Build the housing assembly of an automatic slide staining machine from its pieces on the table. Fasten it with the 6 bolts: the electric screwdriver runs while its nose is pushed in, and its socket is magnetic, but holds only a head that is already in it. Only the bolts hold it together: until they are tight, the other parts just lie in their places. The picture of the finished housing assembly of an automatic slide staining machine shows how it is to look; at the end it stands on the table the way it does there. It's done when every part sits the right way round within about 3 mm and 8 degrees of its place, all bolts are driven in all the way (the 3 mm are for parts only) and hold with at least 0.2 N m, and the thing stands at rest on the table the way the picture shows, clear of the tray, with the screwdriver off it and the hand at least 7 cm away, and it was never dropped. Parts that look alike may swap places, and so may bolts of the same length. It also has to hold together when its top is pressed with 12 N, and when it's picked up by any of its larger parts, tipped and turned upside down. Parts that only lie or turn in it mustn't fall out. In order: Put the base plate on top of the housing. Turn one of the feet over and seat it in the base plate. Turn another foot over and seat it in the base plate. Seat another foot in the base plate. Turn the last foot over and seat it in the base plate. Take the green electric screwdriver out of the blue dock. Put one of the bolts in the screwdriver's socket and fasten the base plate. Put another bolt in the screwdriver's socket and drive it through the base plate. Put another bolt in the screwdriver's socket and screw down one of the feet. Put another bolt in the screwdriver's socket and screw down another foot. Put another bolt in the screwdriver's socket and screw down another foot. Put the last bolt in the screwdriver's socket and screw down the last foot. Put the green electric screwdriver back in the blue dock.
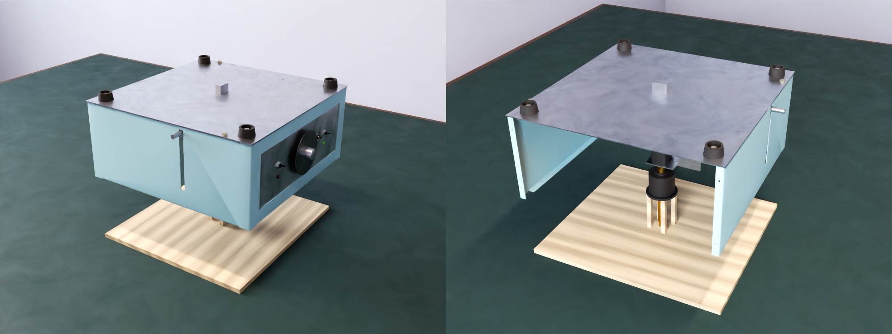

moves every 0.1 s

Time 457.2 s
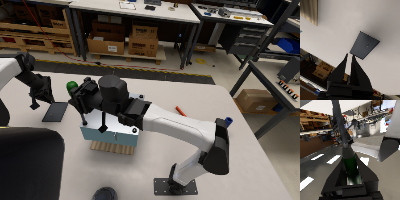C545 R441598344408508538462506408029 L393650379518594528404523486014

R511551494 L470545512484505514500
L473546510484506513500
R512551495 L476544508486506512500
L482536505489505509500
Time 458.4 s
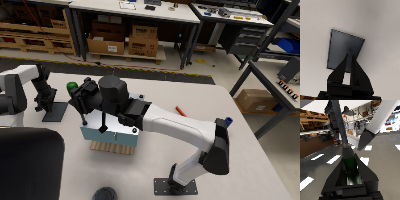C545 R441598344408508538462506407029 L378675384496600498400496493014

hold
hold
hold
R512551495
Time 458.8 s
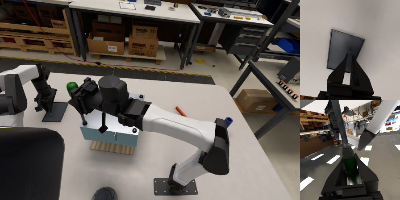C545 R441598344408508538462506407029 L378675384496600498400496493014

hold
hold
hold
hold
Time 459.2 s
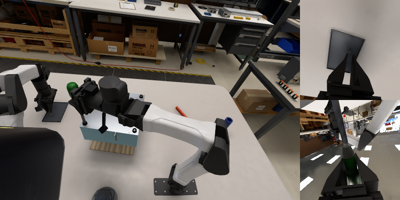C545 R441598344408508538463506407029 L378675384496600498400496493014

hold
hold
R511548496492501481500
R508537497494501486500
R505523499496501491500
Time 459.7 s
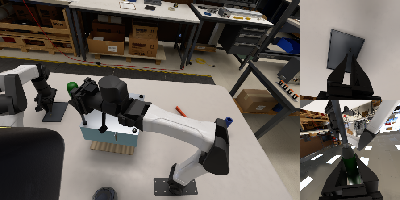C545 R441597344408507538462506408029 L378675384496600498400496493014

R502511499498500495500
R500501500500500499500
R500501500500500500500
R499502500
hold
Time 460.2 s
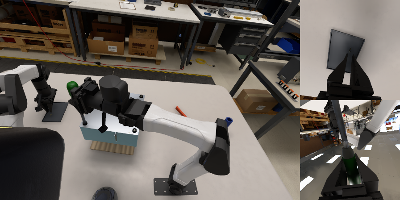C545 R441596344408506538462506408029 L378675384496600498400496493014

hold
hold
hold
hold
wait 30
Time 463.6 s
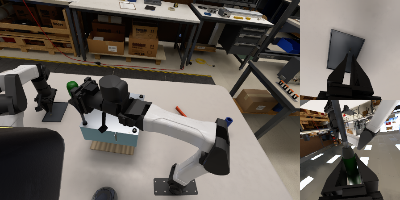C545 R441596344408506538462506408029 L378675384496600498400496493014

hold
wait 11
L499503500500501500500
L500506499
L501510498
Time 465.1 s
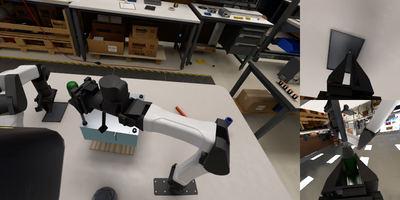C545 R441596344408506538462506408029 L378676384496600498400496494014

L501512497500501500500
L500511498
L500509499500501501500
L500506500
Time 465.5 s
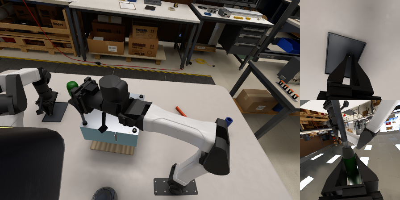C545 R441596344408506538462506408029 L378680383496600497400496494014

hold
hold
L500501500500501500495
hold
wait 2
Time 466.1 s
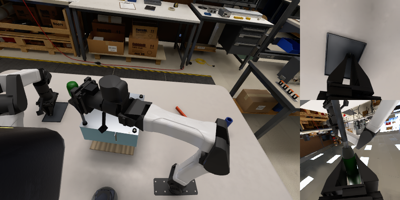C545 R441596344408506538462506408029 L378681383495600498400495495012

L500501500500500500500
L500501500500500500497
hold
L500500500
hold
